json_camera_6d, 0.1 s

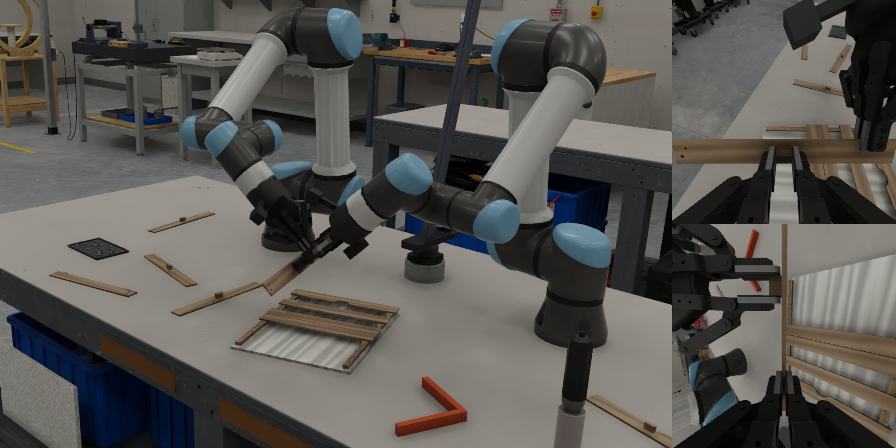R -61 39 1611, 63 78 -3, -69 57 44, 3. L -58 69 1512, -69 57 45, 36 -26 89, 17. Camera 698, 3 -96 -29
{"right": {"position": [-0.061, 0.039, 1.611], "rotation": [-0.364, 0.253, -0.897, -0.690, 0.574, 0.442], "gripper": 0.003}, "left": {"position": [-0.058, 0.069, 1.512], "rotation": [-0.625, -0.780, 0.027, 0.363, -0.260, 0.895], "gripper": 0.017}}

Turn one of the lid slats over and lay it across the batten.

{"right": {"position": [-0.061, 0.039, 1.611], "rotation": [-0.364, 0.258, -0.895, -0.684, 0.578, 0.445], "gripper": 0.018}, "left": {"position": [-0.058, 0.069, 1.512], "rotation": [-0.625, -0.780, 0.026, 0.364, -0.262, 0.894], "gripper": 0.000}}
